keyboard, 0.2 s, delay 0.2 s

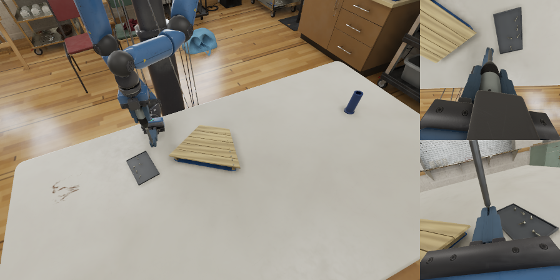R -285 755 631, 13 9 -99, -99 0 -13, 2. L -283 593 619, 0 100 0, -99 0 -17, 33. Base. Camera 832, -4 76 64, 100 6 0

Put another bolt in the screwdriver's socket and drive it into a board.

R> d1 x2 L> f3 x33
